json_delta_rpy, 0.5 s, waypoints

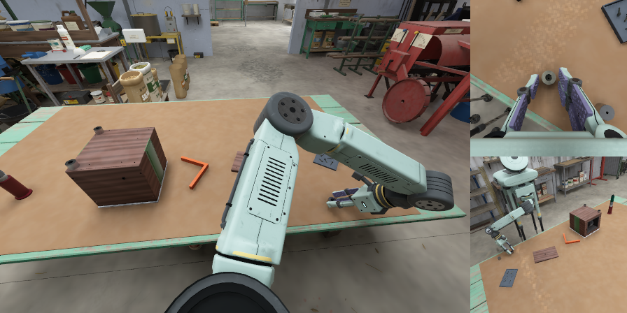R 542 -391 28, 47 27 -84, 49 -87 0, 36. Base. Head -6 43. Camera 238 -9 554, 73 -8 -68, -11 -99 0

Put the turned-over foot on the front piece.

{"arm": {"position": {"x": 3.4, "y": 0.9, "z": 11.6}, "rotation": {"roll": -4.0, "pitch": 7.0, "yaw": 0.0}}, "base": {"forward": 0.0, "left": 0.1, "turn_left": 0.0}}
